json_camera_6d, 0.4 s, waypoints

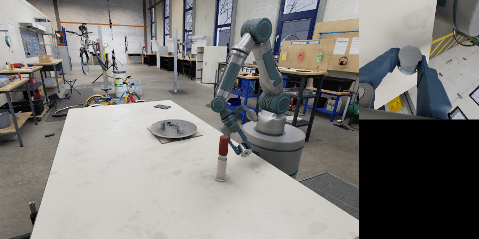R 326 132 972, 57 82 2, 81 -56 -18, 42. Base. Camera 530, 1 -94 -33
{"arm": {"position": [0.326, 0.132, 0.972], "rotation": [0.132, -0.117, 0.984, 0.809, -0.562, -0.175], "gripper": 0.042}, "base": [0.000, 0.000, 0.000]}

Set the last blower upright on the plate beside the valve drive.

{"arm": {"position": [0.278, 0.092, 1.082], "rotation": [0.395, -0.416, 0.819, 0.696, -0.446, -0.563], "gripper": 0.032}, "base": [0.000, 0.000, 0.000]}
